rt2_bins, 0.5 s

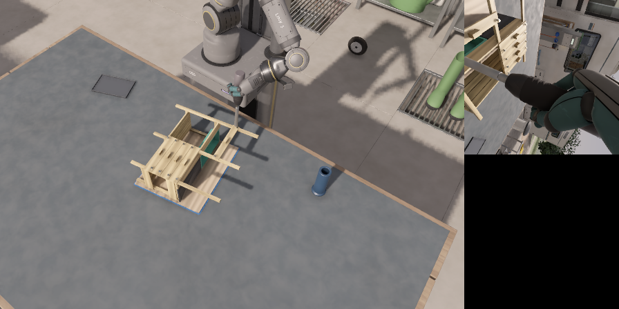R 265 200 277, -1 -82 -57, 100 -1 1, 0, tips 13 40 102, 16 47 103, 3 36 103. Base. Camera 972 724 1138, -48 -35 -81, -60 80 1

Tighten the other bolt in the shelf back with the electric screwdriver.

0 174 132 133 127 132 128 255 128 128 128 128 128 128 128 128 128 128 128 128
